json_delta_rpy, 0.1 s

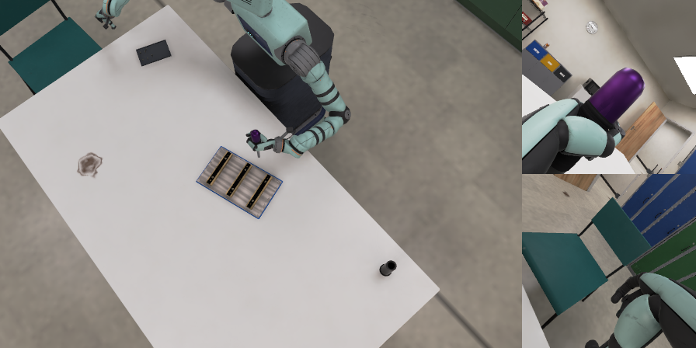R 523 -633 66, 0 0 -100, 30 -95 0, 36, tips 13 5 97, 13 70 94, 5 37 62. L 426 301 233, 16 -98 13, -98 -18 -13, 0, tips 30 -51 88, 16 -29 67, 5 -26 64. Base. Camera 832 984 1909, -19 -29 -94, -76 64 -5

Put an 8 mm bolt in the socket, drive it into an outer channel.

{"right": {"grip": 0.27, "thumb": {"thumb_x": 0.2, "thumb_y": 4.5, "thumb_z": 0.4}, "index": {"index_x": -0.1, "index_y": -2.2, "index_z": -0.1}}}
